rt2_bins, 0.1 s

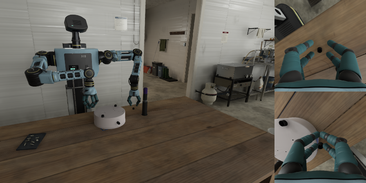R 413 15 895, 7 -4 -100, -66 -75 -2, 0, tips 19 -7 130, 19 6 130, -19 14 131, -19 -13 131. L 280 400 803, -10 5 -99, 49 87 -1, 34, tips 19 25 132, 19 -25 131, -19 -25 131, -19 25 131. Base. Camera 1442 -149 1320, -85 42 -30, 44 90 2

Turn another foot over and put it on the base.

0 131 132 125 127 127 142 255 128 128 128 128 128 128 128 128 128 128 128 128 128 128 128 128 128 128 177 128 128 128 128 128 128 128 128 128 128 128 128 128 128 128
